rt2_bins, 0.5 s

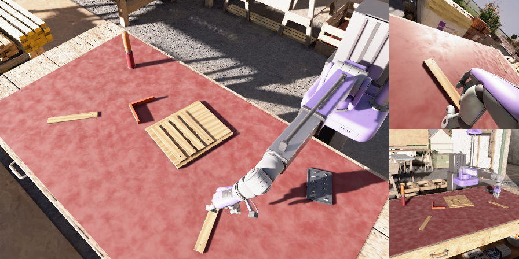R 822 -68 59, -6 9 -99, 58 -81 -11, 24, tips 16 18 106, 16 78 106, 7 36 87, -9 31 78, -18 32 70. Base. Camera 1235 149 1092, -48 -41 -77, -65 76 0

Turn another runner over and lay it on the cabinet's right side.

0 156 109 132 118 121 77 191 128 128 128 128 128 128 128 128 128 128 128 128 128 128 128 128 128 128
